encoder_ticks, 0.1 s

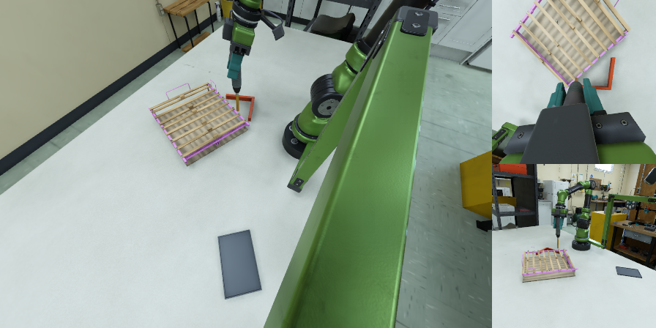R joints -21 -19 -16 129 -13 63 -47, 284 40 227, 25 17 -95, 55 -84 0, 34. Camera 12 444 528, 23 -41 -88, -87 -49 0
1807,1831,1864,3515,1902,2764,1514,34

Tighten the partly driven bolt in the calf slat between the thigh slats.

1807,1851,1850,3492,1906,2770,1495,0
